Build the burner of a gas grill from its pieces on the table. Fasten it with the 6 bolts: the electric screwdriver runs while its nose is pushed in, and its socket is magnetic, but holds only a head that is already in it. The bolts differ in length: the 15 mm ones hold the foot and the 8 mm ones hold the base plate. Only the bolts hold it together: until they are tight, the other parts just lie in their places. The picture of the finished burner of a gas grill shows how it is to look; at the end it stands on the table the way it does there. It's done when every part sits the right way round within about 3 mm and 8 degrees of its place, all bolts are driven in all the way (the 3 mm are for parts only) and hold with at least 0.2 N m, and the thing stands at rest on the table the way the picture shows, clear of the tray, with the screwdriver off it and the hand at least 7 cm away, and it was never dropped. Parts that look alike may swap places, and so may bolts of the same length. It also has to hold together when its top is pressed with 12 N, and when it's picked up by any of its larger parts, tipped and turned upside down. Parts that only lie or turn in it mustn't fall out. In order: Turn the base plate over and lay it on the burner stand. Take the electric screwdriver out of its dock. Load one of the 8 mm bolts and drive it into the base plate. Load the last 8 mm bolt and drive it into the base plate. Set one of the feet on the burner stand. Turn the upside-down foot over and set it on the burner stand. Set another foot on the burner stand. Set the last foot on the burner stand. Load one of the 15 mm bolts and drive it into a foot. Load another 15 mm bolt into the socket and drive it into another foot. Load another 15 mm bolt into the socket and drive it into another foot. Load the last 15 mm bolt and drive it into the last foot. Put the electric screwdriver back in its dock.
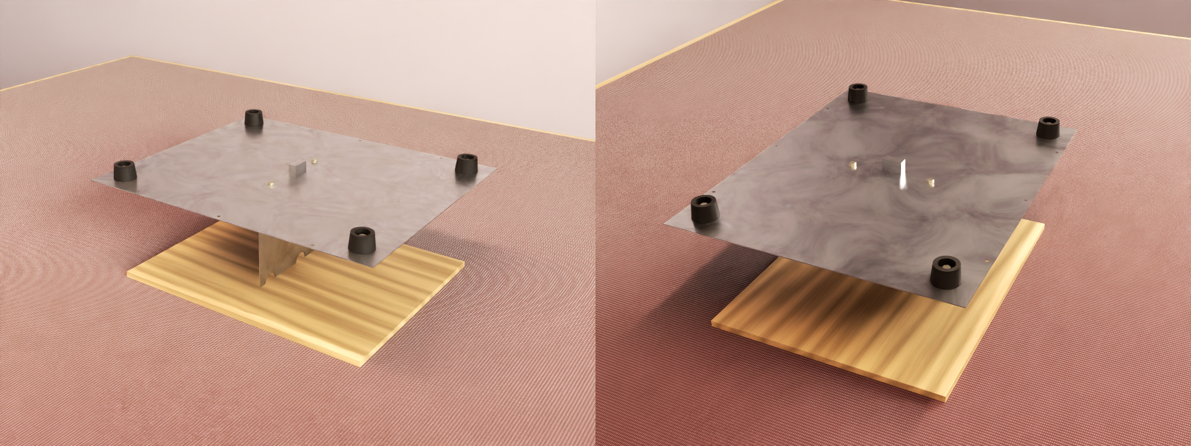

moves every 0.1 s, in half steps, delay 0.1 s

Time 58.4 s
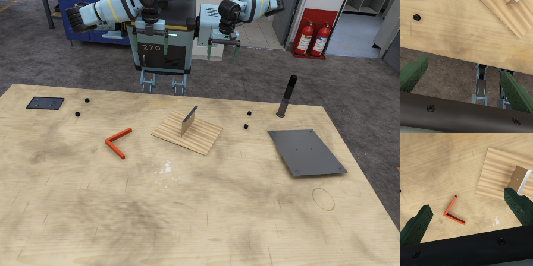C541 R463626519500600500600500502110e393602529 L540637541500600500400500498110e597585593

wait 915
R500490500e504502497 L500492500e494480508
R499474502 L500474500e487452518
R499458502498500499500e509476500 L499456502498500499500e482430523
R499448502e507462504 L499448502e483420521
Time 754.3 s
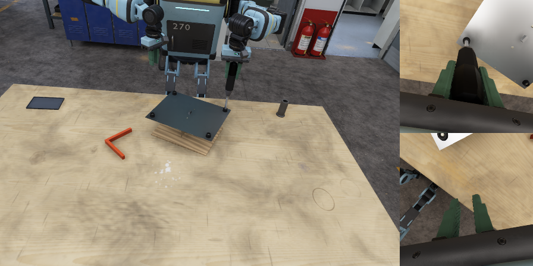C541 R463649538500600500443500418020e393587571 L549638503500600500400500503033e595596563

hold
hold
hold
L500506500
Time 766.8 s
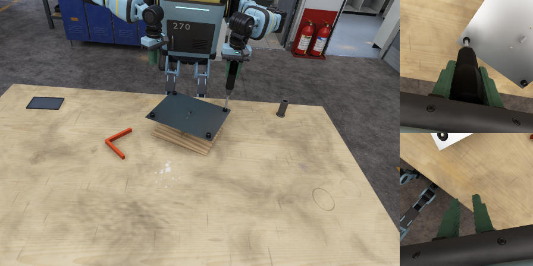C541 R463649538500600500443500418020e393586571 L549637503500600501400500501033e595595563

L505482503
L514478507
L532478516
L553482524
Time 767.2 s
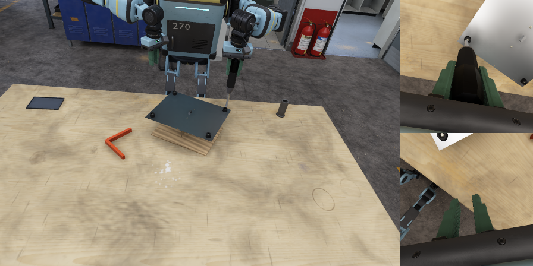C541 R463649538500600500443500418020e393586571 L550634503500600501400500501033e596594564

L571488532
L585498539e577502542
L592504545502500501500
L594504548
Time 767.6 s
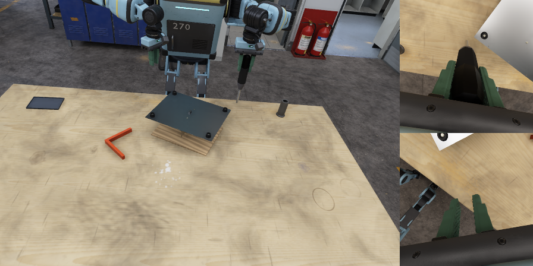C541 R463649538500600500443500418020e393587571 L564632510500600500400500501033e609594571

L593498546
L593506546e565506563
L594506544
L593502541
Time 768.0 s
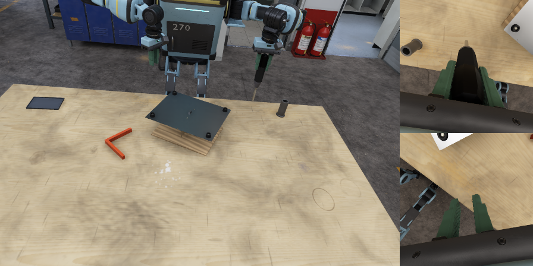C541 R463649539500600500443500418020e393587571 L585634520500600501400500501033e625597583

L594510544
L593498543
L593500543
L593502543
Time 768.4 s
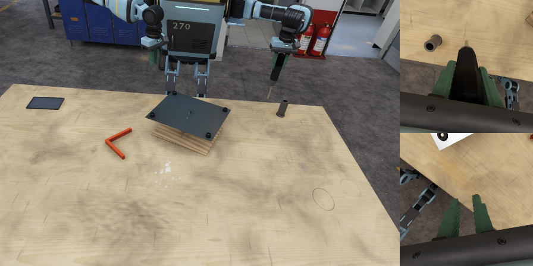C541 R463649538500600500443500418020e393586571 L608635531499600501400499501033e638599601

L589508541
L582512538
L567520532
L549532524
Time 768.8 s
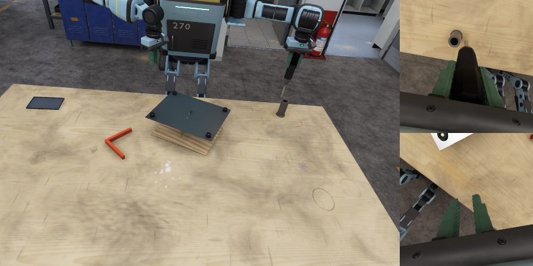C541 R463649538500600500443500418020e393586571 L624637538499600501400499501033e643601611

L529546514
L512556503
L502562501
L499560502
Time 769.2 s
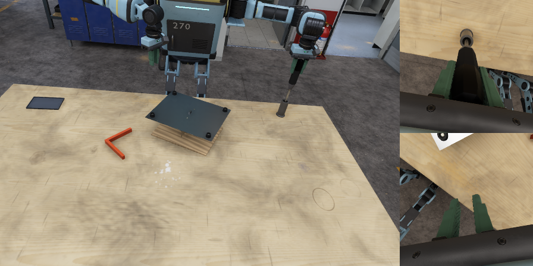C541 R463649538500600500443500418020e393586571 L632647542500600501400500501033e645604616

L499552502
L499540502
L498528499
L498516499
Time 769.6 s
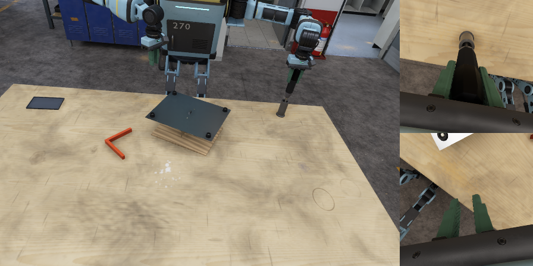C541 R463649538500600500443500418020e393586571 L632660542500600501400500501033e645607617

L500506500
hold
hold
hold
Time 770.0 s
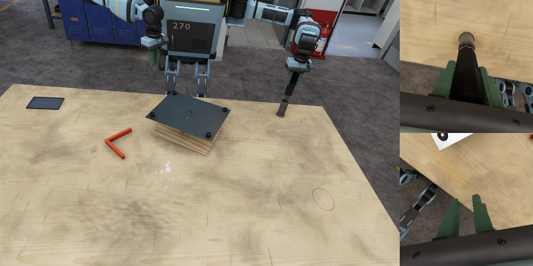C541 R463649538500600500443500418020e393586571 L632662542500600501400500501033e645607617

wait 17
L498502499
L498508499
L500514500
L500512500
